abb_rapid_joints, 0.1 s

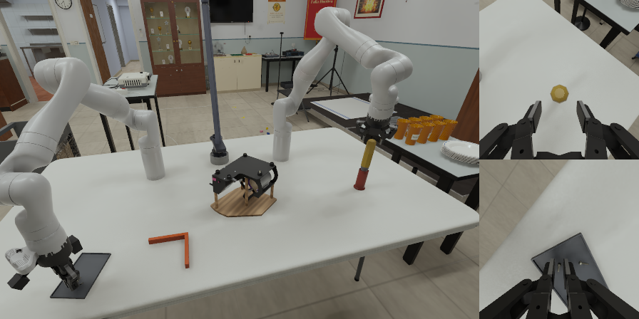R joints -22 54 -5 72 5 54 -30, 620 -528 801, 0 0 -100, -72 -70 0, 13. L joints -18 30 -9 85 28 85 47, 432 540 1015, -35 35 -87, 71 71 0, 55. Camera 1146 -181 1410, -85 22 -49, 25 97 -1
T_ROB_R: MoveAbsJ [-22.2,54.0,-5.0,72.2,5.0,54.0,-29.7], vmax, fine, tool0;
T_ROB_R: g_MoveTo 13.0;
T_ROB_L: MoveAbsJ [-17.6,29.7,-8.8,85.0,28.3,85.3,46.9], vmax, fine, tool0;
T_ROB_L: g_MoveTo 54.7;

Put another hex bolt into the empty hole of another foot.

T_ROB_R: MoveAbsJ [-22.1,54.2,-5.0,72.2,5.0,53.7,-29.7], vmax, fine, tool0;
